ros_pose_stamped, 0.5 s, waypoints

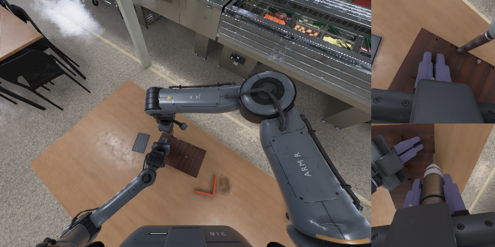R 439 85 319, -1 -1 -100, 96 -27 -1, 34. L 410 131 173, 64 -6 -77, -10 -100 0, 8. Base. Head 0 68. Camera 217 0 941, 38 0 -93, 0 -100 0
right_pose: {position: {x: 0.4386, y: 0.0850, z: 0.3190}, orientation: {x: 0.796, y: 0.605, z: -0.009, w: 0.002}}
right_gripper: {position: 0.0336}
left_pose: {position: {x: 0.4099, y: 0.1313, z: 0.1734}, orientation: {x: 0.939, y: -0.045, z: 0.340, w: 0.016}}
left_gripper: {position: 0.0077}
base: {forward: 0.0000, left: 0.0000, turn_left: 0.000}
head: {pan: 0.001, tilt: 1.186}

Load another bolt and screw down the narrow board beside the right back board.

right_pose: {position: {x: 0.4385, y: 0.0840, z: 0.3213}, orientation: {x: 0.796, y: 0.605, z: -0.006, w: 0.002}}
right_gripper: {position: 0.0000}
left_pose: {position: {x: 0.4095, y: 0.1315, z: 0.1715}, orientation: {x: 0.940, y: -0.045, z: 0.339, w: 0.016}}
left_gripper: {position: 0.0088}
